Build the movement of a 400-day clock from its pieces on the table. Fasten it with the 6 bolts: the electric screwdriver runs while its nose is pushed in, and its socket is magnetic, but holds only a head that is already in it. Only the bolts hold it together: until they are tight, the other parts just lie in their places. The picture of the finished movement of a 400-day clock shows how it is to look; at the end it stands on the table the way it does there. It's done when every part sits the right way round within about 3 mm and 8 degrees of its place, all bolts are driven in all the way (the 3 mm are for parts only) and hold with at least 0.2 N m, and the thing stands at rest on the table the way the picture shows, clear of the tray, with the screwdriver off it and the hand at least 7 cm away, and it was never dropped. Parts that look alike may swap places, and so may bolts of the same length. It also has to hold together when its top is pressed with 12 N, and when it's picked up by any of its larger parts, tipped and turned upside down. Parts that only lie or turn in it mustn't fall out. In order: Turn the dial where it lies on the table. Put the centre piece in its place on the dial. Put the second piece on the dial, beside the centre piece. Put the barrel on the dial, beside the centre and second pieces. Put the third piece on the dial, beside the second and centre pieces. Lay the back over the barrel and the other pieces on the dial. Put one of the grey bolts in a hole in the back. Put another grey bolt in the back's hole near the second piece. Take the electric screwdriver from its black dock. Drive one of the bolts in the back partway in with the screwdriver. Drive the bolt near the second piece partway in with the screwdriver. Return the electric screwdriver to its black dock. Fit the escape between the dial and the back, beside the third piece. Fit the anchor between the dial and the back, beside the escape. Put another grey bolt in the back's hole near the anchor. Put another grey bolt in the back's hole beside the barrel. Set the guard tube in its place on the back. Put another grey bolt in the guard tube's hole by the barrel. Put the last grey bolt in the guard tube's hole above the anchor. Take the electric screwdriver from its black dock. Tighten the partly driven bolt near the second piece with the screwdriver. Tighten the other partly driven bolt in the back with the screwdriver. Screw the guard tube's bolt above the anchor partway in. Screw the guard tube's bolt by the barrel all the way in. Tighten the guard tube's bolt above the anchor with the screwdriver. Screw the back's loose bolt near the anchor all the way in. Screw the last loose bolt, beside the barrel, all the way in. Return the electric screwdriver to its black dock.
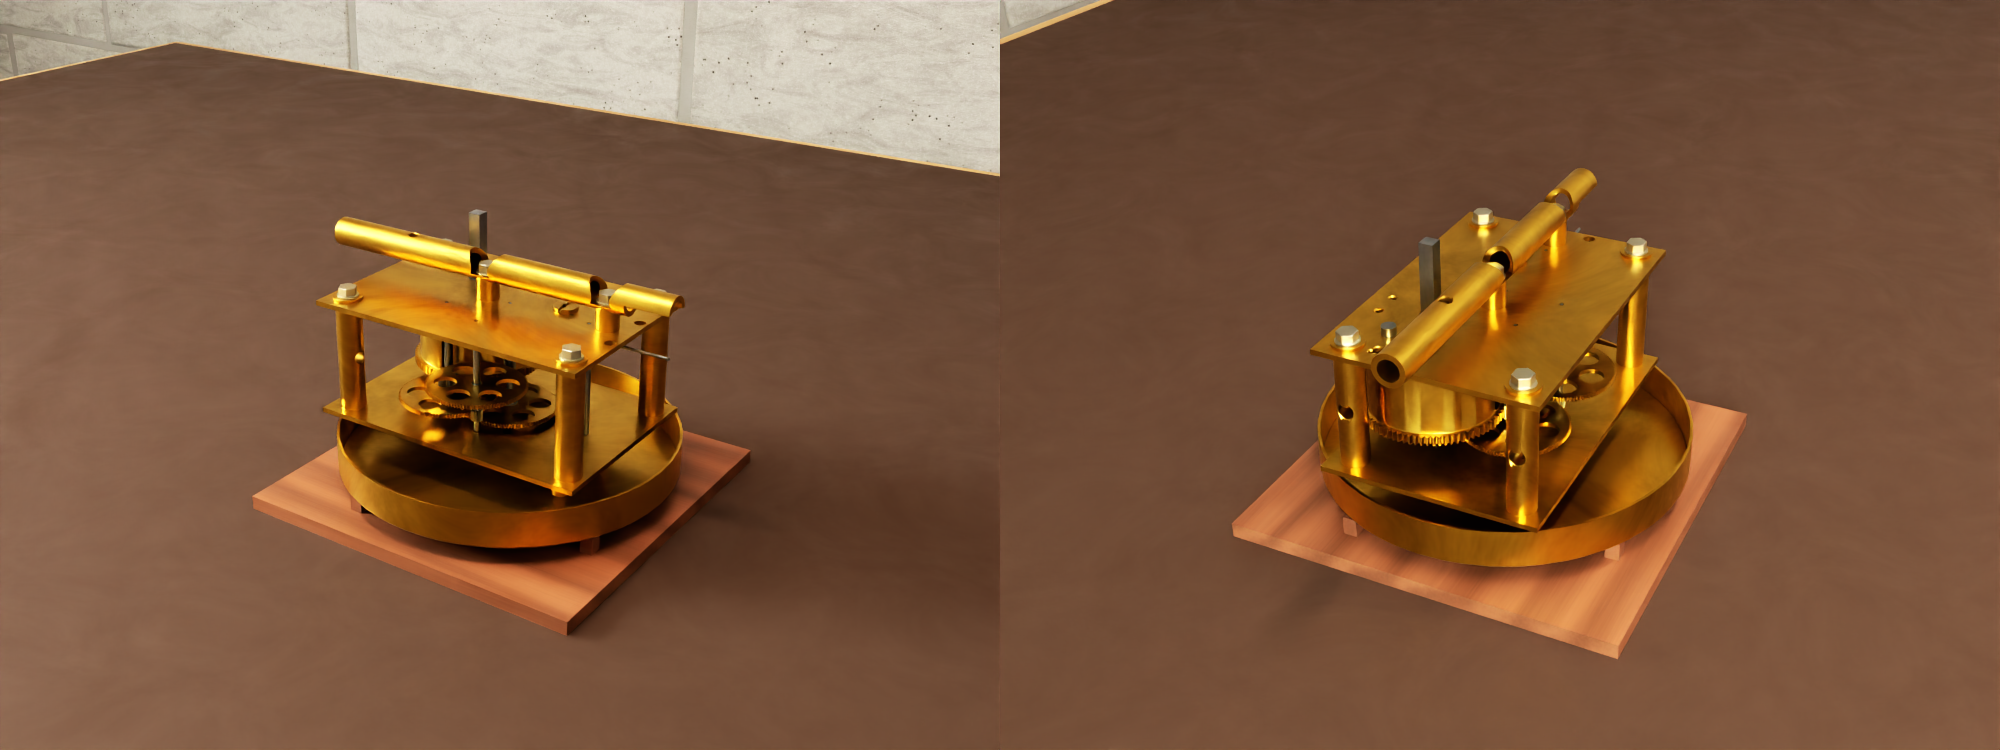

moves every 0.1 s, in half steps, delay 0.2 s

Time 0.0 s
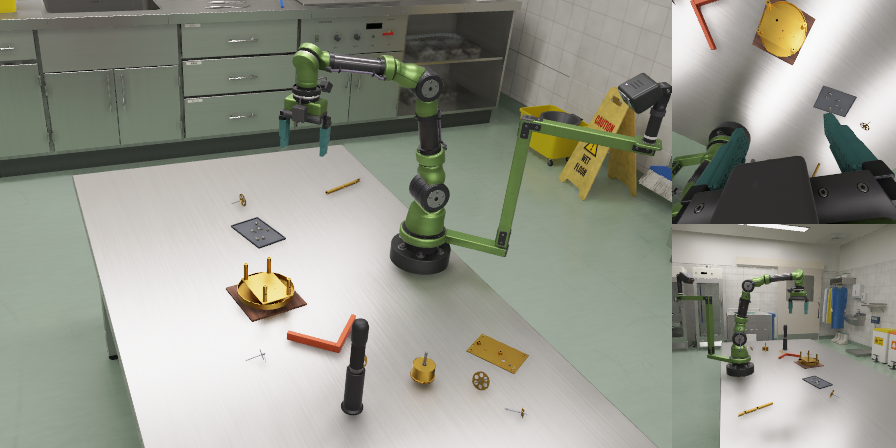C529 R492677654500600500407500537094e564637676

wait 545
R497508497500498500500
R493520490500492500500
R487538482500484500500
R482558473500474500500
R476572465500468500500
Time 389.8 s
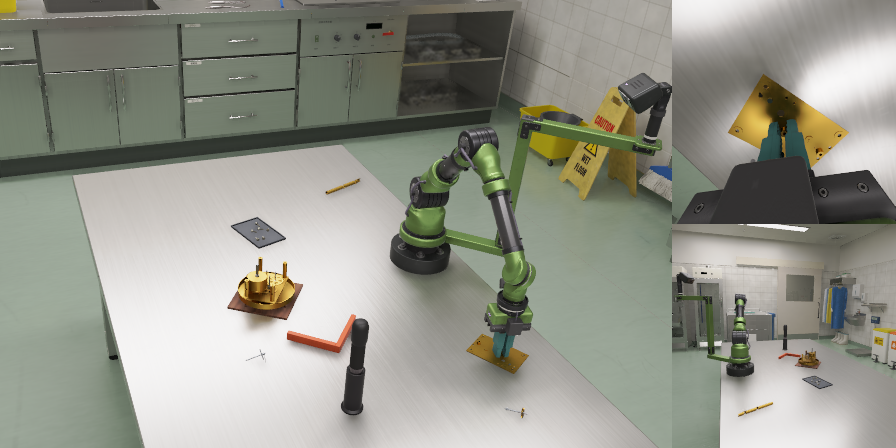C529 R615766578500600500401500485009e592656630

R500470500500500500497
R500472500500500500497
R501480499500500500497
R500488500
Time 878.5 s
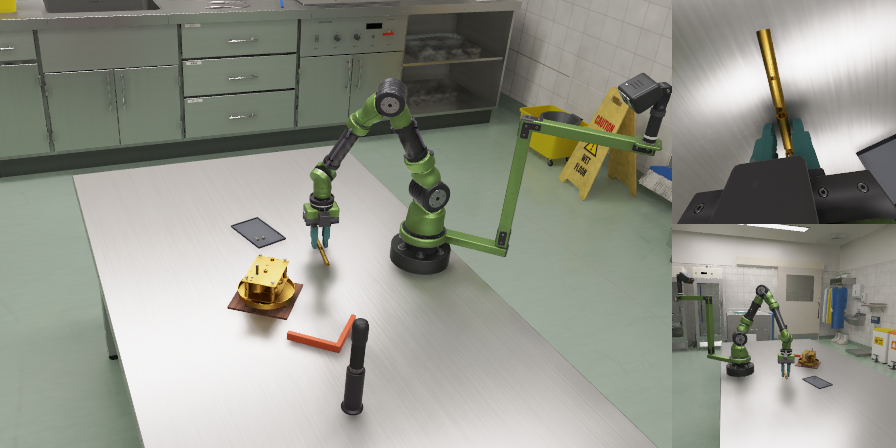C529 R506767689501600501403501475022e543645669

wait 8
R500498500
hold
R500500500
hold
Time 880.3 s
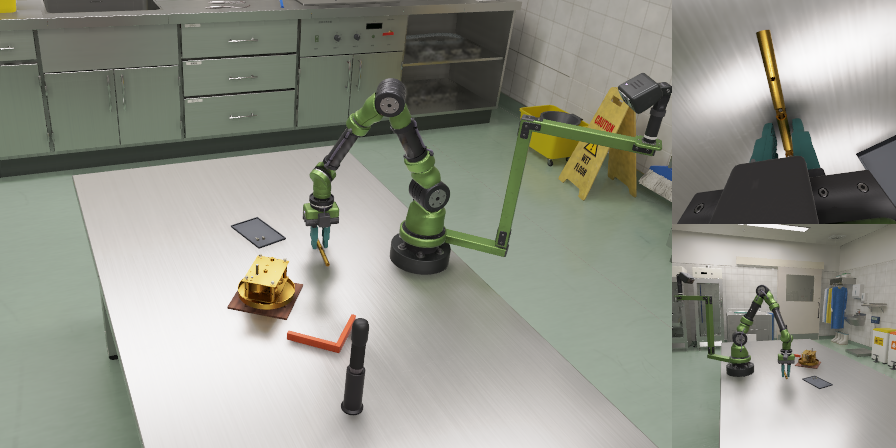C529 R506767689502600500403502475022e543645669

R500500500501500501494
hold
R500500500500500500496
hold
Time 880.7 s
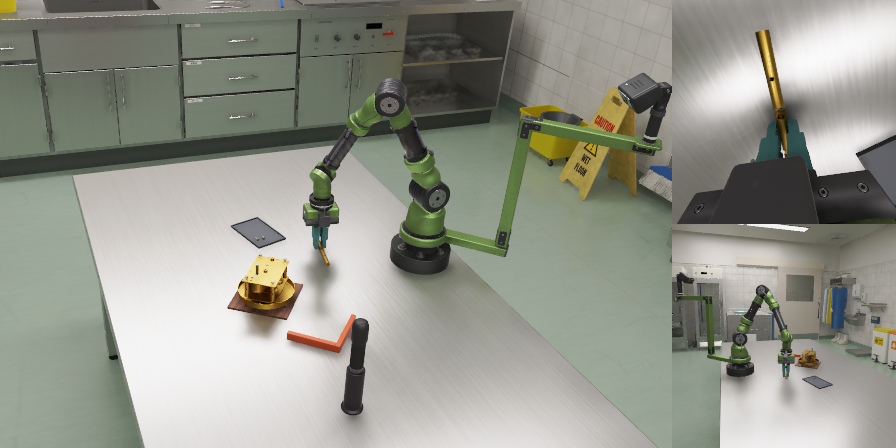C529 R506767689501600501403501475012e543645669

R500500500501500499496
hold
R500500500500500500500
hold
hold
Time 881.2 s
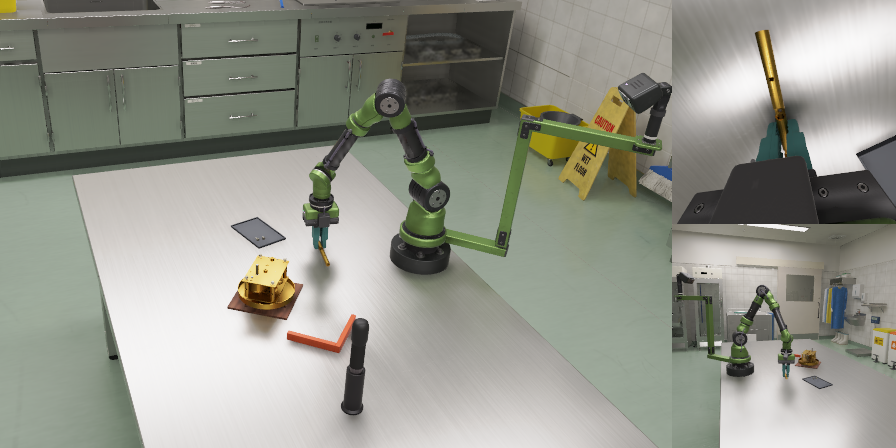C529 R506767689502600501403502475012e543645669

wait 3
R500498500
R500494500
R500488500
R499478501
R500472503
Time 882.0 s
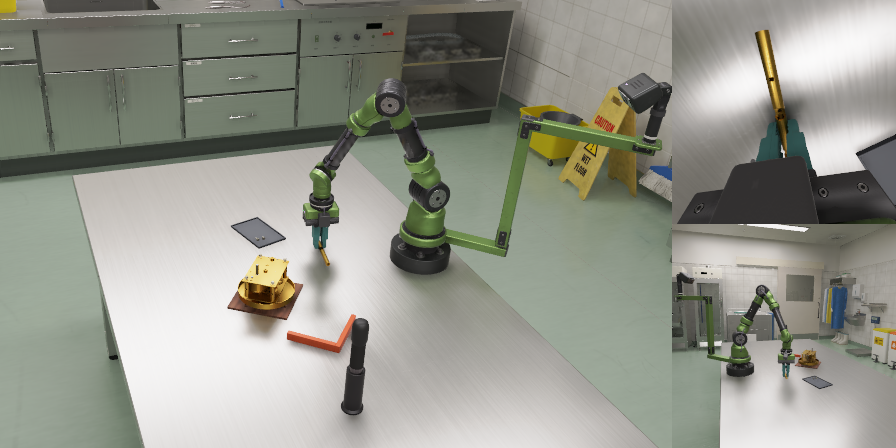C529 R506767689502600501403502475012e544645669

R500474500
R501482499
R499490499
R500498500
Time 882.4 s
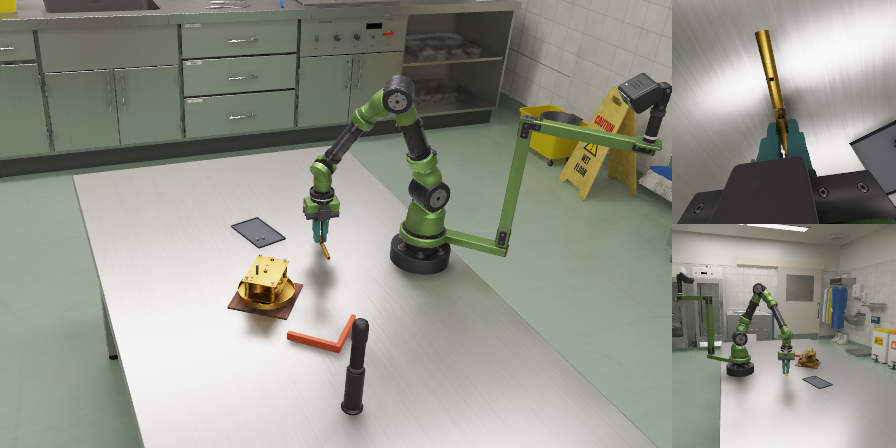C529 R506762689501600501403502475012e548642670

R500500500
hold
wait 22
R499496499
R493484493500502500500
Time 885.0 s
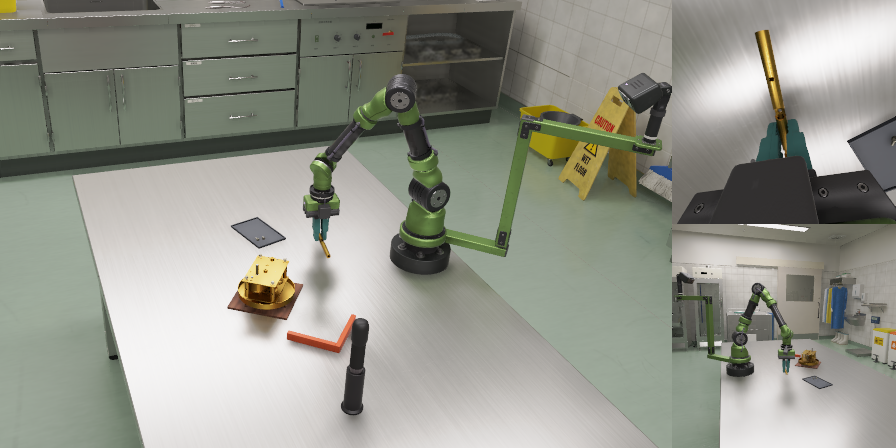C529 R506760689501600501403502475012e549642670

R484470484500504500500
R475452472500508500500
R466442457500512500500
R459440445499514501500
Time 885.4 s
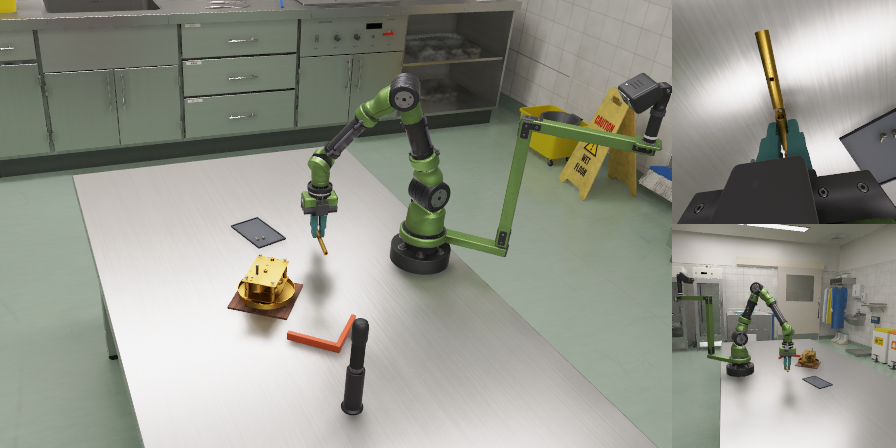C529 R503756686501600501403502478012e552641670

R456444436497516500500
R454448433499516499500
R455452432500516500500
R459458425500518500500
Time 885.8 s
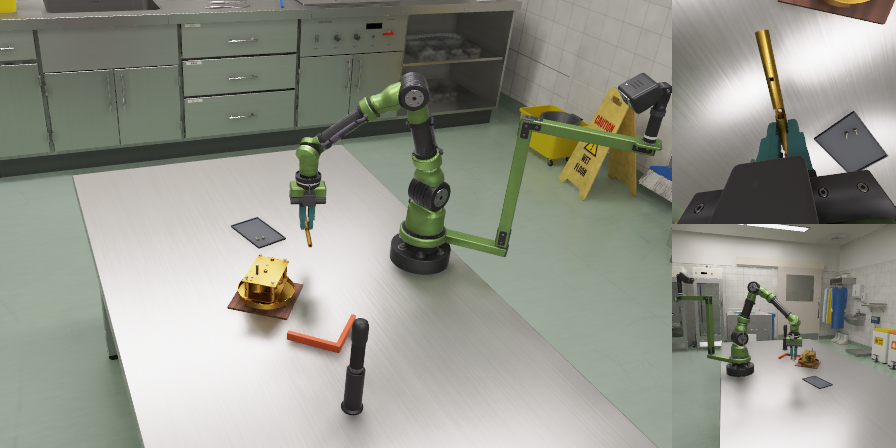C529 R494743674501600500401501489012e556640668

R461464421500518500500
R461470418499518501500
R461474418499518501500
R462480416499518501500
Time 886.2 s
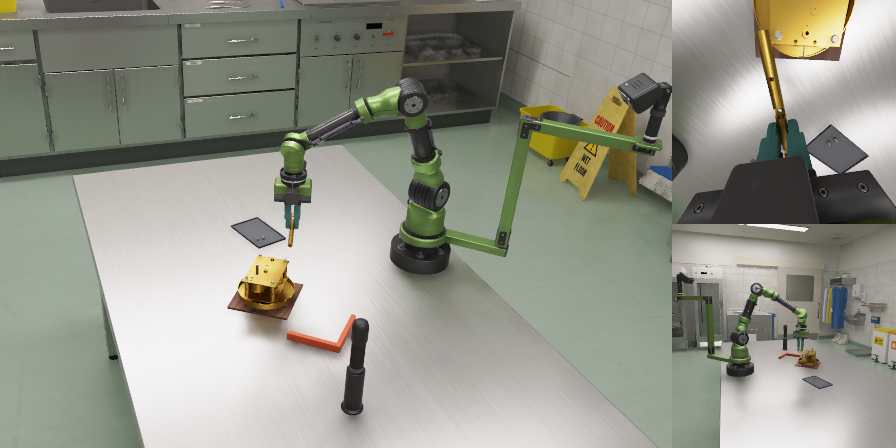C529 R485734657501600501400501502012e554642662

R462486416499516501500
R463496418497516500500
R469510424499516499500
R479538445500512500500
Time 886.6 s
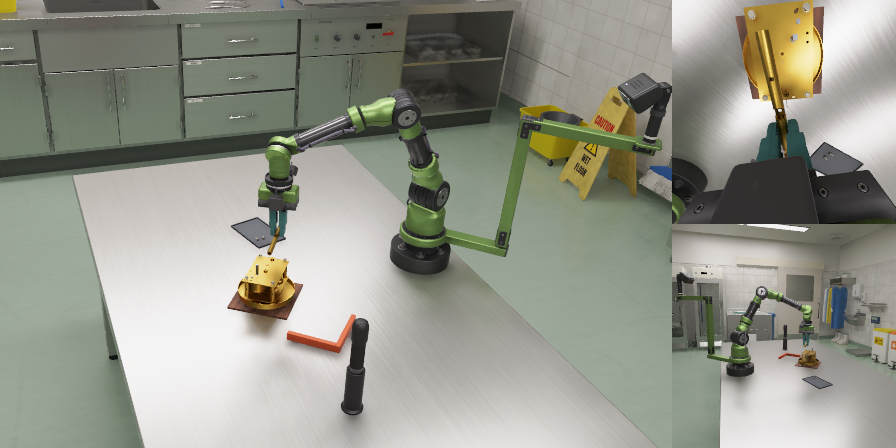C529 R477730639501600500401501515012e549646654

R489556466499506501500
R496550484499502501500
R499534496
R500516500
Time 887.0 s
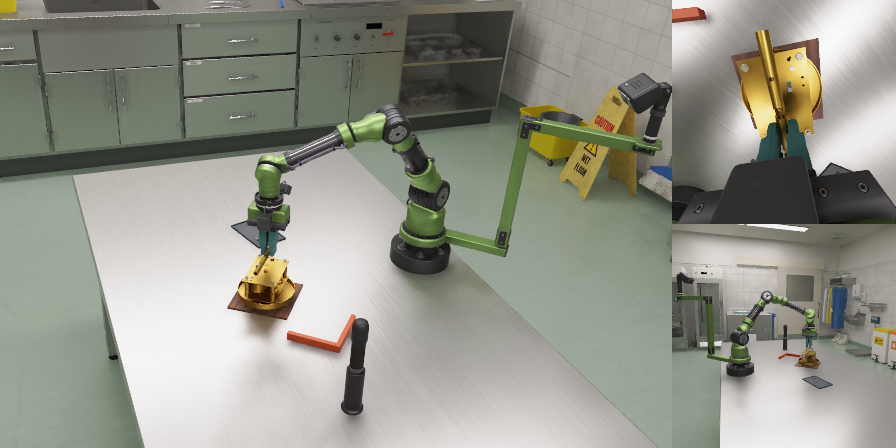C529 R473739628501600499403501522012e543653646

hold
hold
hold
hold
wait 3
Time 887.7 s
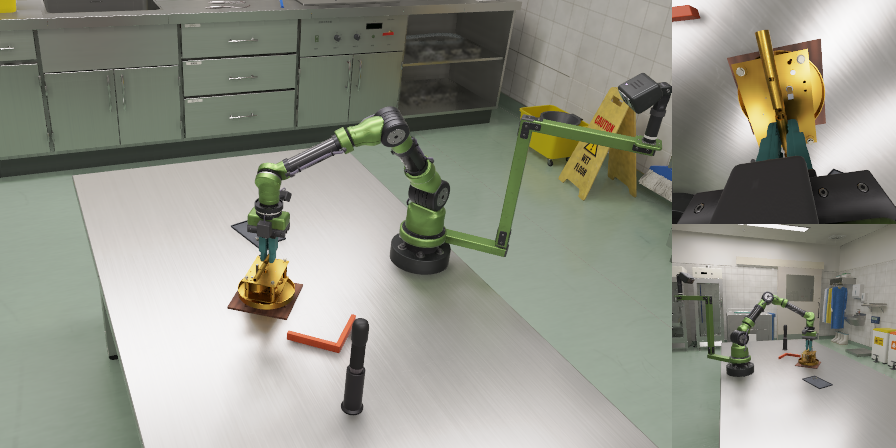C529 R473742628501600499403501523012e542654645

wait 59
R500500500
R500504500
R501508499499500499500
R503508500
R503506500
hold
hold
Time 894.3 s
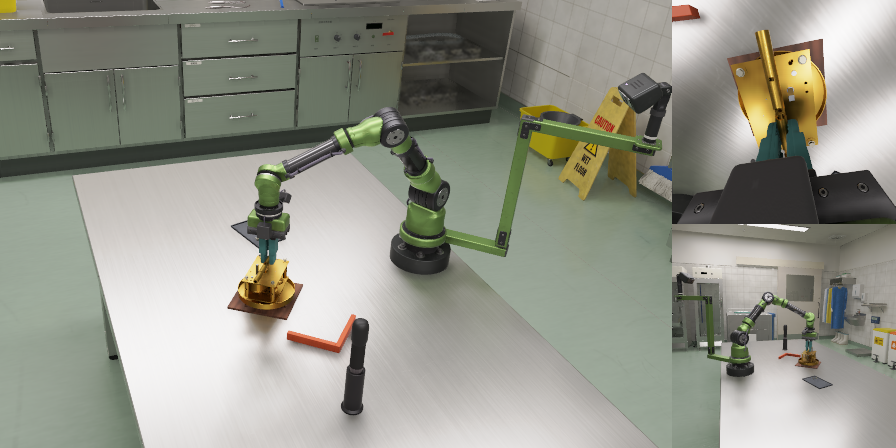C529 R473743628502600499403502523012e542655645

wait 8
R499500499
hold
hold
hold
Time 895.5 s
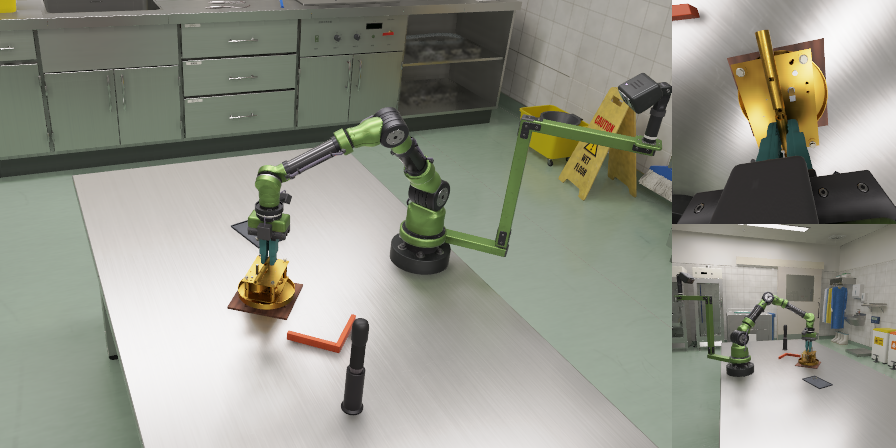C529 R473743628502600499403502522012e542655644

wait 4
R501500499
hold
R501498499
R501498499
hold
hold
hold
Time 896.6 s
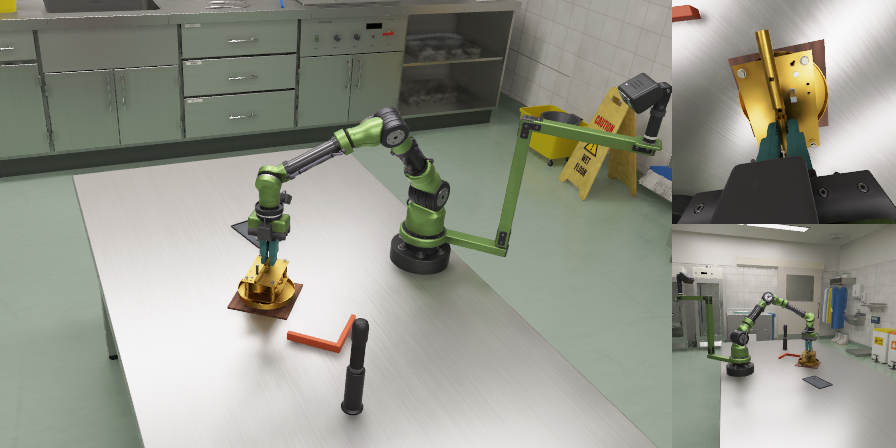C529 R474743628502600499403502523012e542655644

hold
hold
hold
R499500501
hold
R499500501
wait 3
Re496496510
hold
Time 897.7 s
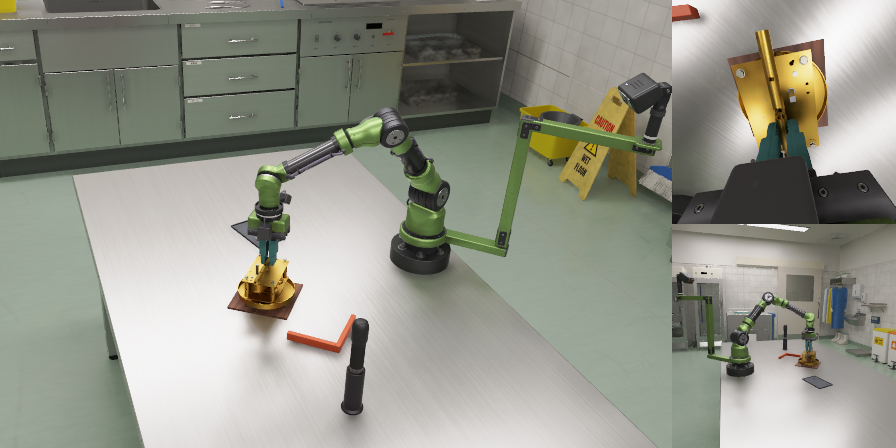C529 R473744628502600499403502523012e542655644

hold
R500500500
R500502500
hold
R500502500
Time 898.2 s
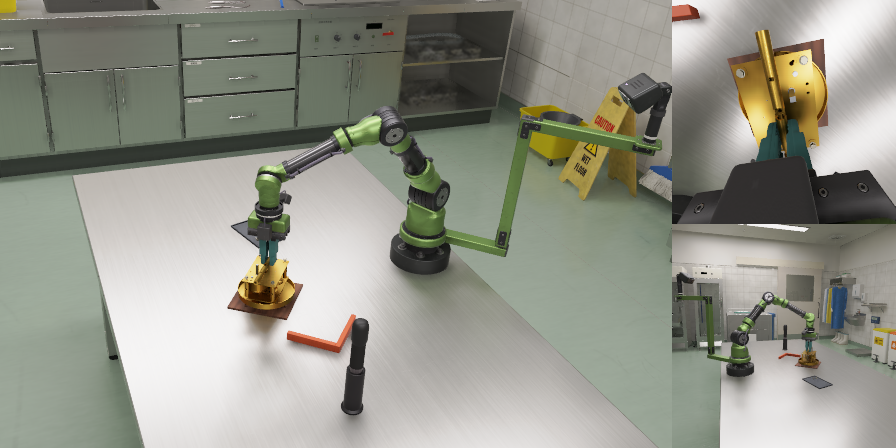C529 R473744628502600499403502523012e541654646

R500502500
R500502500
hold
hold
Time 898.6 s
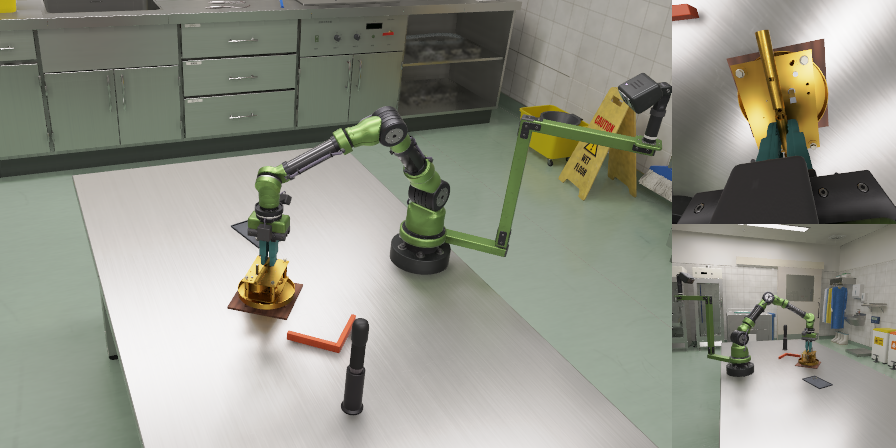C529 R473744628502600499403502523012e541654646

hold
hold
Re494496514
hold
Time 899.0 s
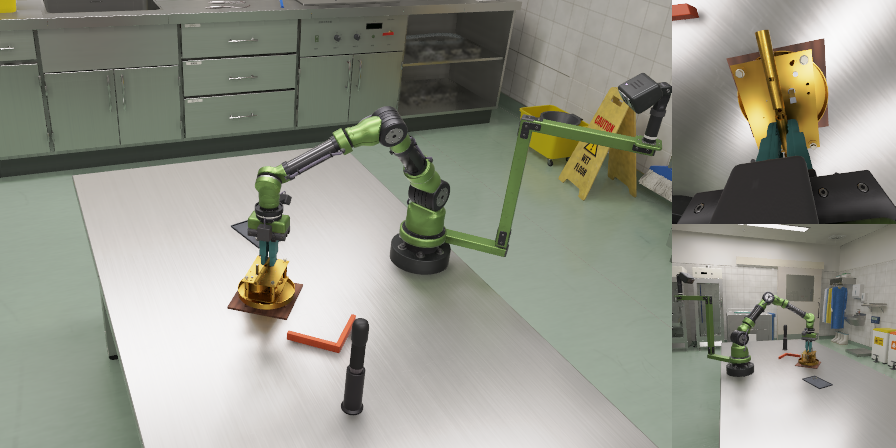C529 R473744628502600499403502523012e541654645

hold
hold
hold
hold
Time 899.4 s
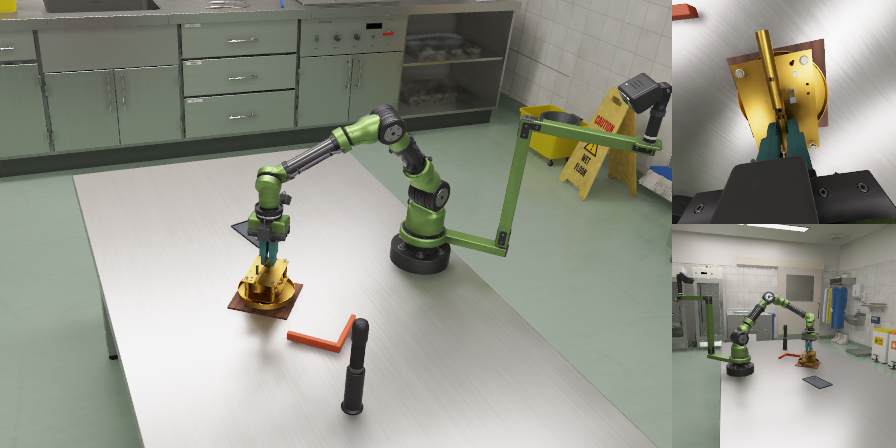C529 R473744628502600499403502522012e540654647

hold
hold
hold
hold
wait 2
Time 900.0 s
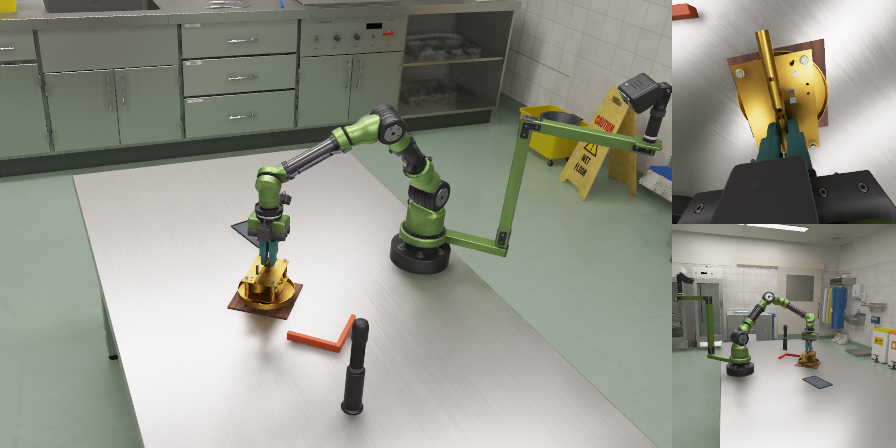C529 R473744628502600499403502522012e540654647

hold
hold
hold
hold
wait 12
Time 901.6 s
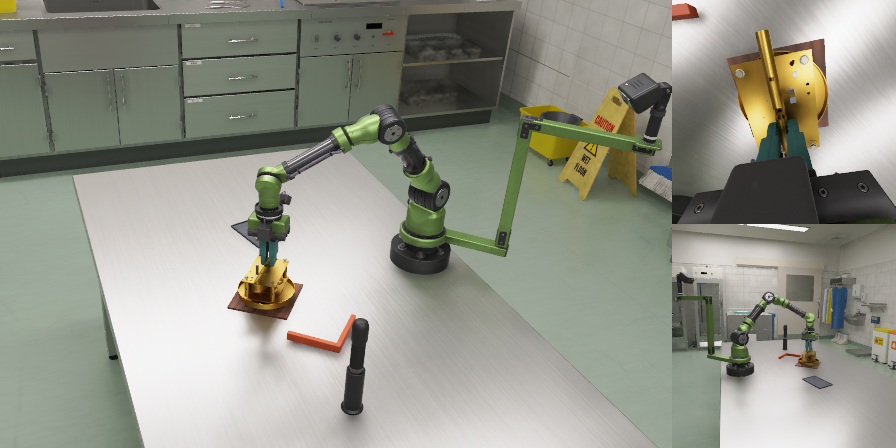C529 R473744628502600499403502523012e540654647

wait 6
R500502500500500500514
R500502500500500500508
hold
hold
hold
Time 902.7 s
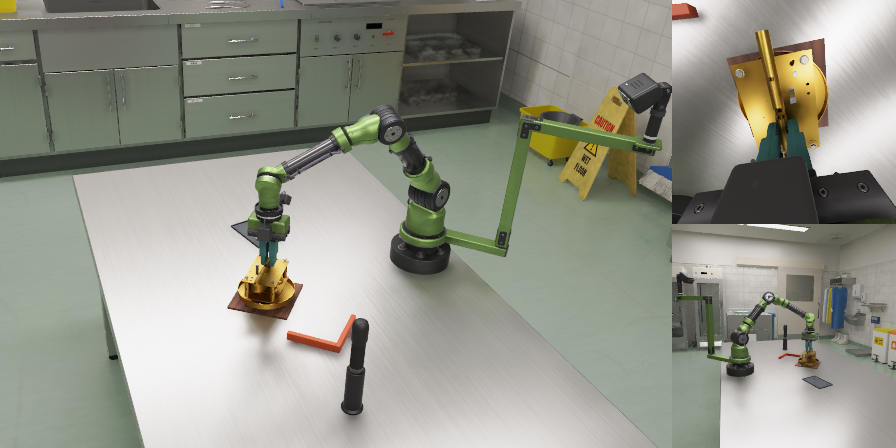C529 R473744628502600499403502522012e540654647

hold
hold
hold
hold
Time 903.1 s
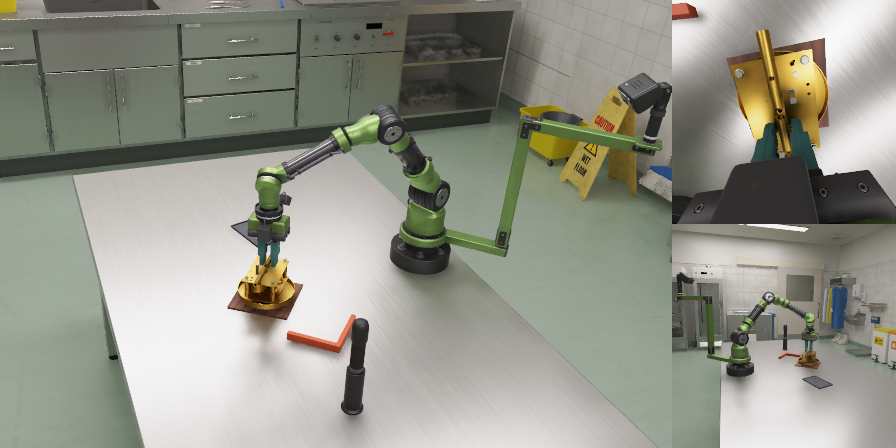C529 R473744628502600499403502523020e540654647

hold
hold
hold
hold
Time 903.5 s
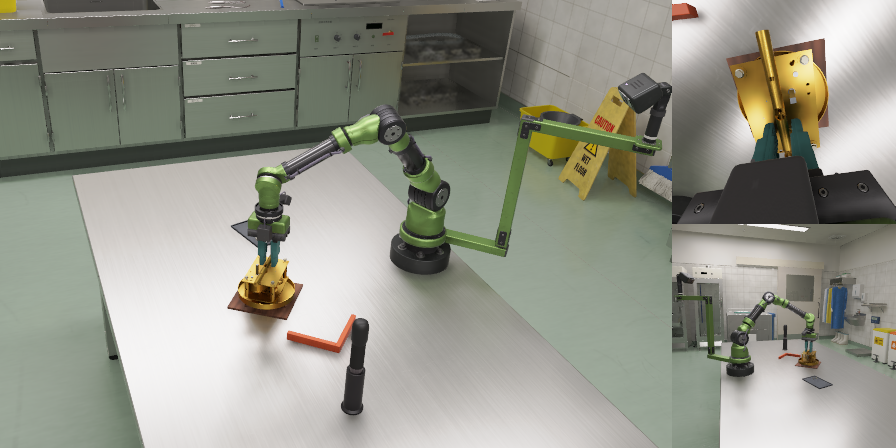C529 R473744628502600499403502523020e540654647

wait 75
R500496500
R500486500
R499476501
R497470500
R497468503497502500500
R491470517494506500500
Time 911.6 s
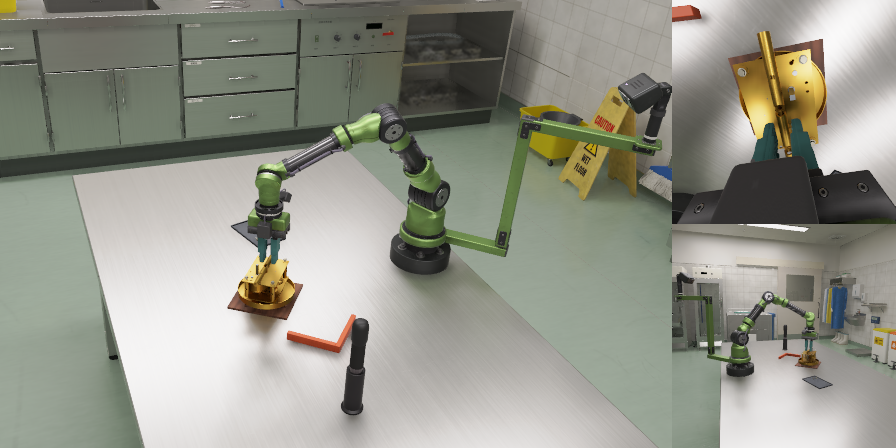C529 R473742628502600499403502522020e541653648

R486480537493512501500
R479500555489520503500
R472518571484528504505
R471524579484530504500
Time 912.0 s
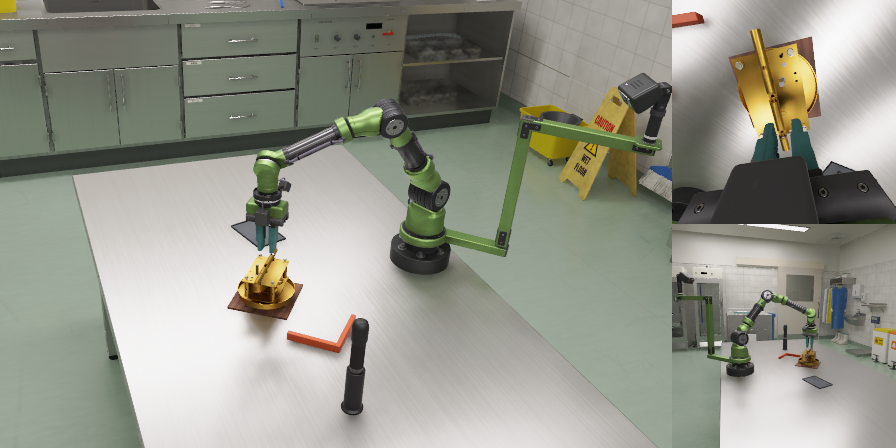C529 R471736632501600495404502527020e542651651

R474526582486530506500
R479526583487532507500
R481528586489534508497
R483528588490534510500
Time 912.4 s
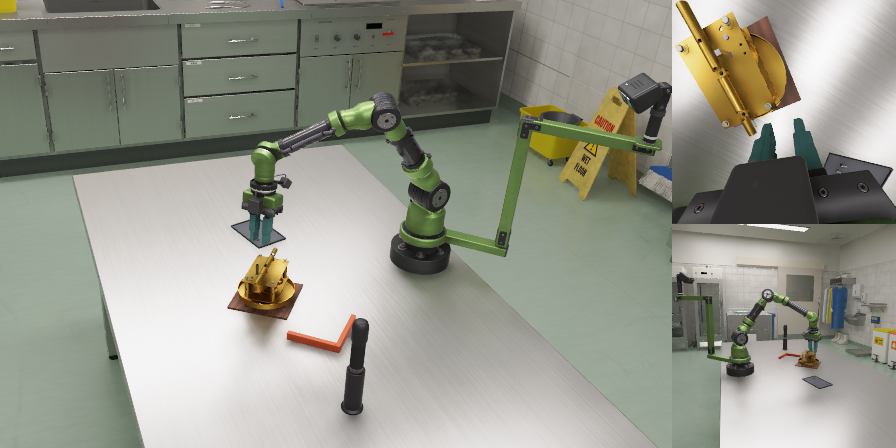C529 R466740648495599484412503547025e538650658

R486528588491534508507
R491526585493534510500
R496522583496534510500
R501520586497534508500e494500520
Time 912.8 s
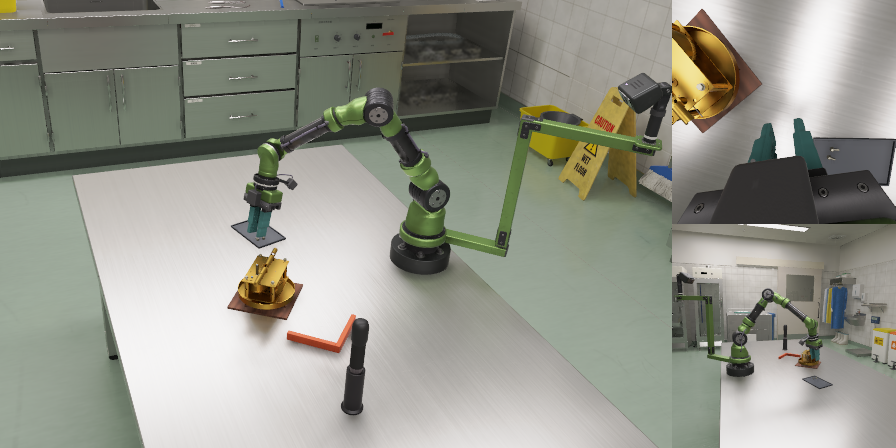C529 R462746667484597479426503568025e535650666

R503524585499534507500
R501532569500528506500
R498538547500520506500e476516507
R493538521
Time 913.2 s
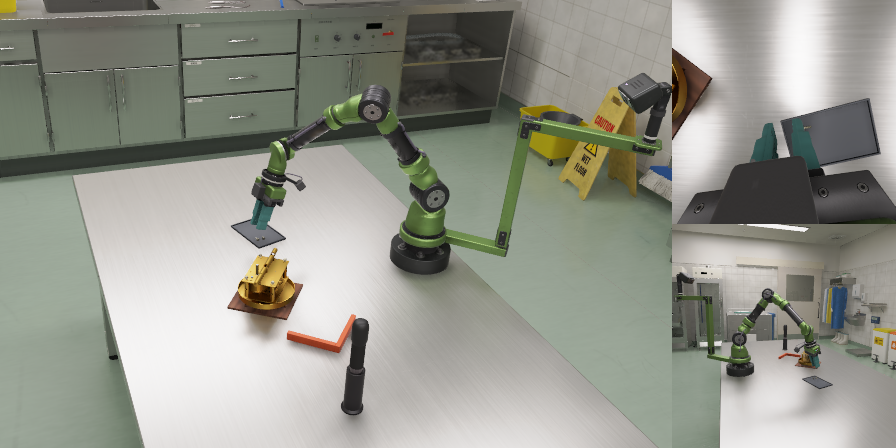C529 R462751686473595482446501584022e533650671

R491530506e477520491
hold
R499504499
hold
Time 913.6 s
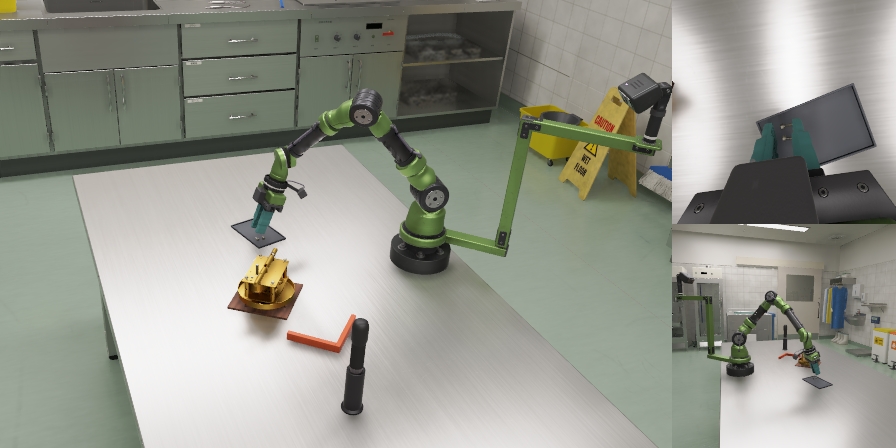C529 R460759692469594484454500589022e528654671

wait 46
R499504499500504500500
R496514499500508500500
R496520499500508500500
R496520499
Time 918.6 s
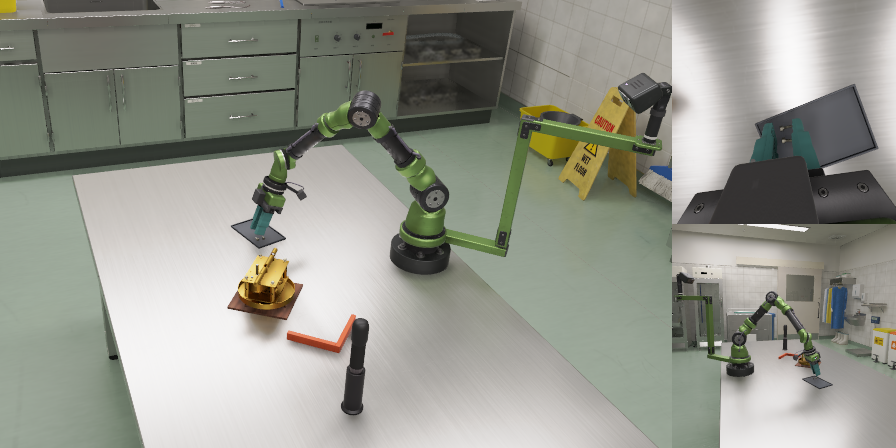C529 R460760692469594485455500589022e528655671

R494516497
R494512497
R496508499
hold
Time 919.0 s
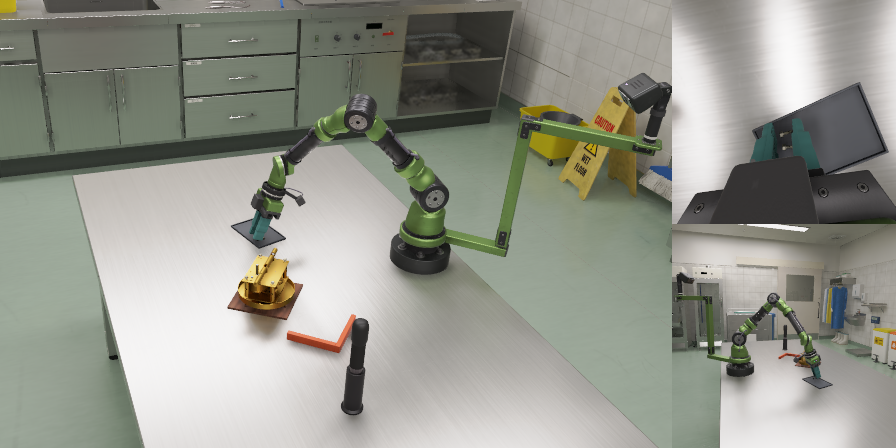C529 R459764692469594486458500591022e525657670

hold
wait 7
R500502500
hold
R500502500
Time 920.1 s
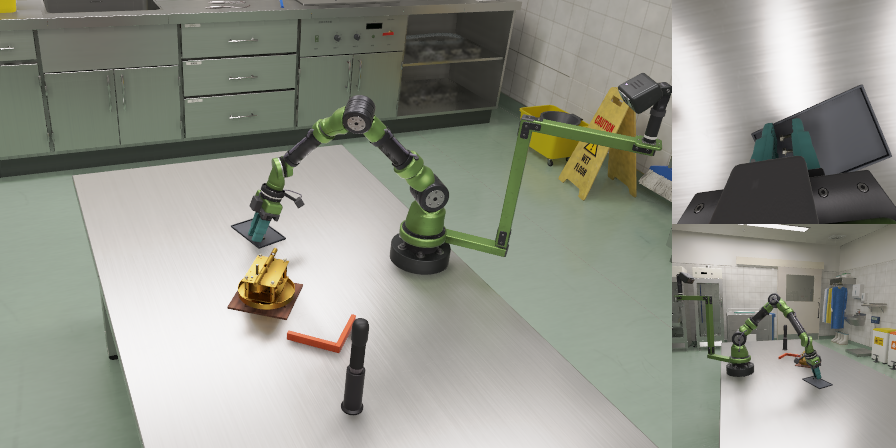C529 R458765691468594486458500591022e525657670

R500502500
hold
R500502500
hold
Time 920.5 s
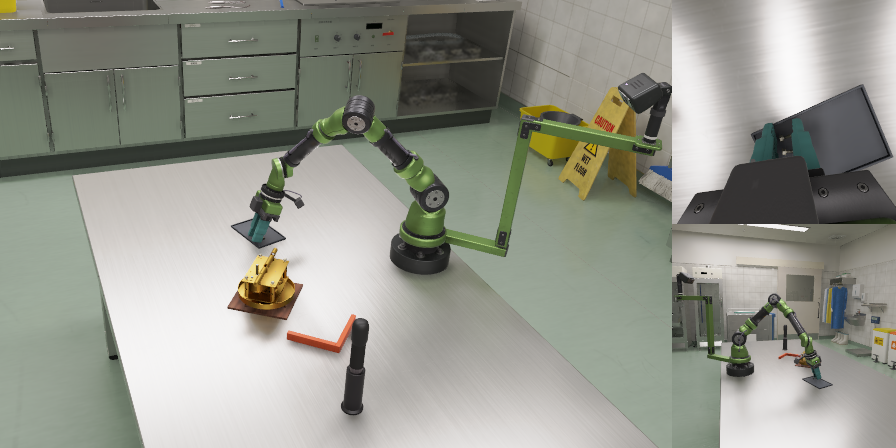C529 R458765691468594486458500591022e524658670

R500502500
hold
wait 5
Re504492524
hold
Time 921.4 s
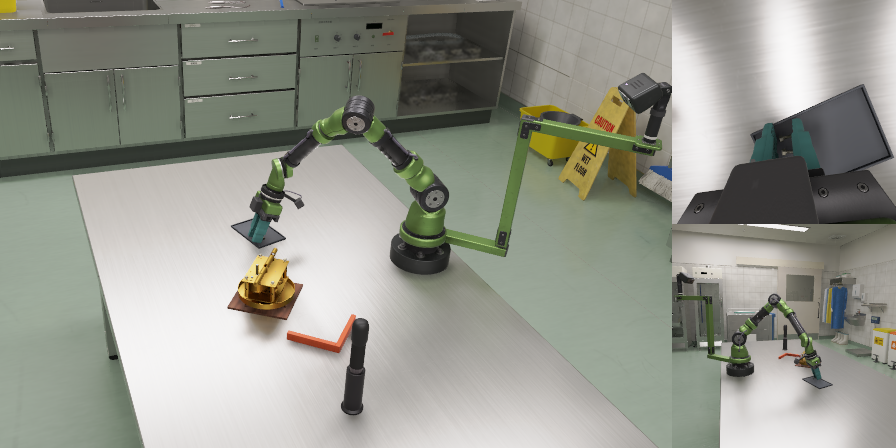C529 R458766691468594486458500591022e524658670

R500502500500502500497
hold
hold
hold
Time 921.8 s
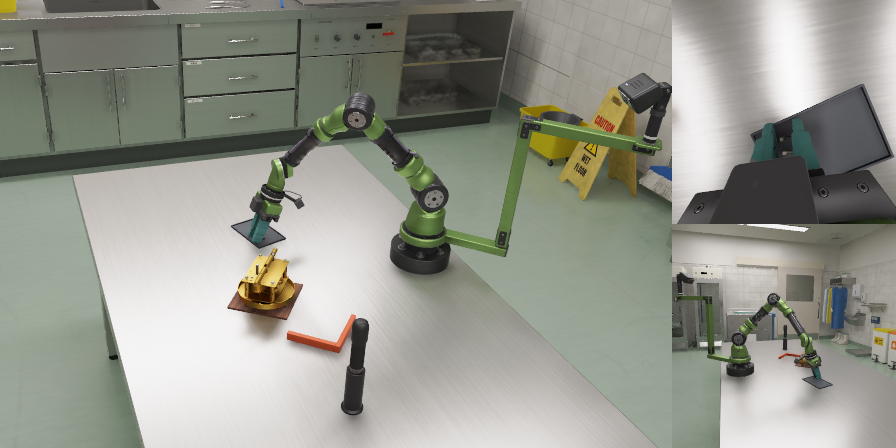C529 R458766691468594486458500591022e525657673

R500502500500500500497
hold
R500502500500500500497
hold
